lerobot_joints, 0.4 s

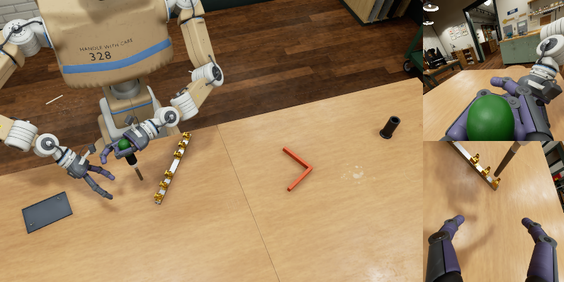R joints 73 54 -86 108 -31 -12 129, 495 -174 82, 50 57 -65, 85 -16 51, 108, tips 0 -63 146, 0 61 147. L joints 54 2 -50 77 -29 -4 123, 511 -158 244, 34 -94 -5, -93 -32 -20, 0, tips 0 2 139, 0 18 63. Torso joints 425. Base. Camera 1153 -101 1131, -54 24 -81, 39 92 1
{"right_j1.pos": 73.3, "right_j2.pos": 54.2, "right_j3.pos": -86.5, "right_j4.pos": 108.0, "right_j5.pos": -30.9, "right_j6.pos": -12.1, "right_j7.pos": 128.8, "right_grip.pos": 85, "right_thumb_x.pos": 0.0, "right_thumb_y.pos": -62.9, "right_thumb_z.pos": 146.4, "right_index_x.pos": 0.0, "right_index_y.pos": 61.4, "right_index_z.pos": 146.7, "left_j1.pos": 54.4, "left_j2.pos": 2.3, "left_j3.pos": -49.7, "left_j4.pos": 76.9, "left_j5.pos": -29.2, "left_j6.pos": -3.7, "left_j7.pos": 122.7, "left_grip.pos": 0, "left_thumb_x.pos": 0.0, "left_thumb_y.pos": 2.4, "left_thumb_z.pos": 139.4, "left_index_x.pos": 0.0, "left_index_y.pos": 17.7, "left_index_z.pos": 63.1, "t1.pos": 425.4, "forward.pos": 0.0, "left.pos": 0.0, "turn_left.pos": 0.0}

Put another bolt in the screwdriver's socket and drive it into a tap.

{"right_j1.pos": 88.1, "right_j2.pos": 55.1, "right_j3.pos": -93.7, "right_j4.pos": 100.8, "right_j5.pos": -47.8, "right_j6.pos": -0.9, "right_j7.pos": 91.1, "right_grip.pos": 66, "right_thumb_x.pos": 0.0, "right_thumb_y.pos": -53.1, "right_thumb_z.pos": 146.1, "right_index_x.pos": 0.0, "right_index_y.pos": 43.3, "right_index_z.pos": 144.8, "left_j1.pos": 56.1, "left_j2.pos": 3.0, "left_j3.pos": -58.6, "left_j4.pos": 88.7, "left_j5.pos": -31.8, "left_j6.pos": -10.8, "left_j7.pos": 111.0, "left_grip.pos": 0, "left_thumb_x.pos": 0.0, "left_thumb_y.pos": -3.1, "left_thumb_z.pos": 138.1, "left_index_x.pos": -3.0, "left_index_y.pos": -11.5, "left_index_z.pos": 21.0, "t1.pos": 426.1, "forward.pos": 0.0, "left.pos": -0.1, "turn_left.pos": 0.0}
